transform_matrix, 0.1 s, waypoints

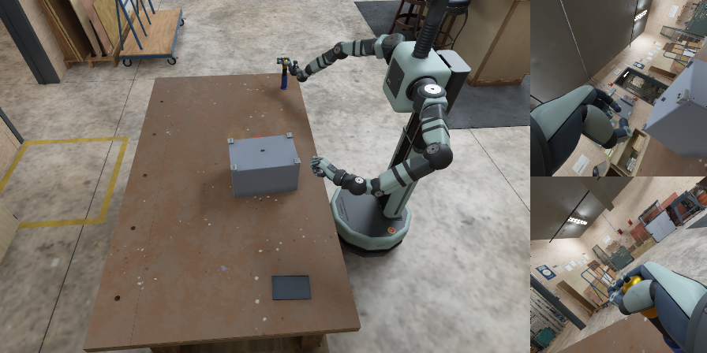R 574 -662 190, 94 -34 7, -34 -94 5, 0, tips 14 36 100, 19 42 105, 5 30 99, -10 39 102. L 541 358 282, 68 -41 -60, -36 53 -77, 6, tips 14 -26 91, 15 -53 92, 5 -37 62, -9 -34 55. Base. Camera 788 1253 1251, -5 -66 -75, -100 7 0
right matrix: -0.045 -0.344 0.938 0.574 0.067 -0.938 -0.341 -0.662 0.997 0.047 0.065 0.190; gripper: 0.000; thumb: 0.014 0.036 0.100; index: 0.019 0.042 0.105; middle: 0.005 0.030 0.099; ring: -0.010 0.039 0.102
left matrix: -0.635 -0.360 0.684 0.541 -0.742 0.530 -0.410 0.358 -0.215 -0.768 -0.604 0.282; gripper: 0.006; thumb: 0.014 -0.026 0.091; index: 0.015 -0.053 0.092; middle: 0.005 -0.037 0.062; ring: -0.009 -0.034 0.055
base: 0.000 0.000 0.000

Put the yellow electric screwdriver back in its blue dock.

right matrix: -0.044 -0.343 0.938 0.574 0.065 -0.938 -0.340 -0.662 0.997 0.046 0.063 0.190; thumb: 0.012 0.027 0.102; index: 0.019 0.049 0.104; middle: 0.004 0.041 0.102; ring: -0.010 0.046 0.102
left matrix: -0.635 -0.360 0.684 0.541 -0.742 0.530 -0.410 0.359 -0.215 -0.768 -0.604 0.283; middle: 0.005 -0.037 0.061; ring: -0.009 -0.034 0.054
